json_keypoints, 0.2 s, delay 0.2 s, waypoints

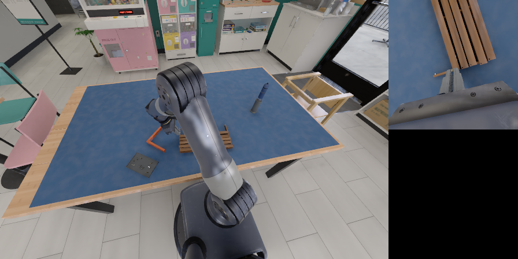R 475 141 56, -4 -39 -92, -99 14 -1, 6. Base. Camera 14 139 687, 59 -12 -80, -20 -98 0
{"arm": {"points": [480.6, 187.9, 166.3, 488.3, 139.6, 55.9, 462.4, 143.3, 55.6]}, "base": [0.0, 0.0, 0.000]}

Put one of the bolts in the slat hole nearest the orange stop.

{"arm": {"points": [480.3, 187.6, 155.1, 487.2, 139.4, 44.7, 462.7, 142.9, 44.4]}, "base": [0.0, -0.2, 0.000]}
